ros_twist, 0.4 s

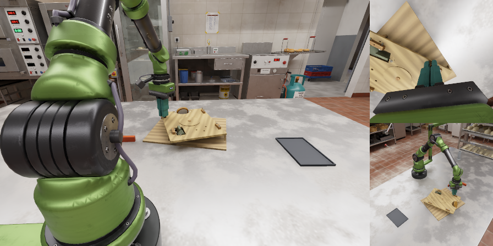R 471 -54 58, 0 0 -100, 62 78 0, 6. Camera -174 -122 314, 90 -2 -43, -3 -100 -1

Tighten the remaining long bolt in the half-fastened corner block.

twist: {linear: {x: 0.006, y: 0.004, z: -0.001}, angular: {x: 0.00, y: -0.01, z: -1.44}}
gripper: {position: 0.006}
